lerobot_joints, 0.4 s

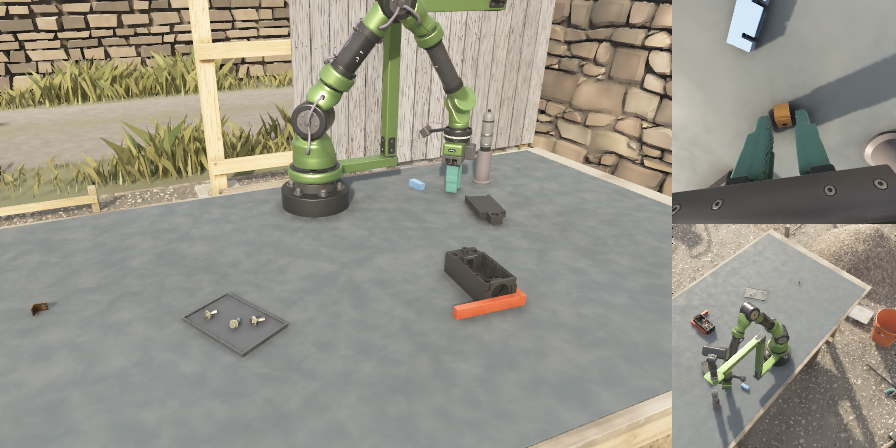R joints -54 31 30 119 -36 42 47, 67 357 18, 0 0 -100, -68 74 0, 25. Camera 1104 -386 493, -84 33 -43, 37 93 -1
{"j1.pos": -54.2, "j2.pos": 30.7, "j3.pos": 29.5, "j4.pos": 118.9, "j5.pos": -36.1, "j6.pos": 42.3, "j7.pos": 47.3, "grip.pos": 27}

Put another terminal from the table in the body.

{"j1.pos": -54.6, "j2.pos": 31.2, "j3.pos": 29.1, "j4.pos": 119.0, "j5.pos": -36.3, "j6.pos": 41.5, "j7.pos": 48.0, "grip.pos": 0}
